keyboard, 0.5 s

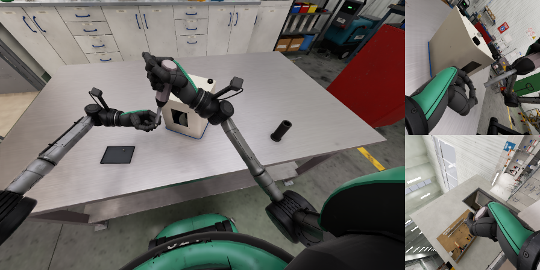R -128 151 274, -81 -36 -46, -33 -37 87, 0, tips 36 65 102, 20 36 70, 5 35 71, -9 30 68, -21 28 67. L -154 388 311, 79 11 -60, -58 -19 -79, 0, tips 18 -41 105, 19 -54 107, 7 -45 63, -10 -43 56, -22 -42 51. Base. Camera 509, 3 81 59, 100 -3 0

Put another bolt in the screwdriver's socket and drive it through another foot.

L> d2 r3 w1 i4 q12 l1
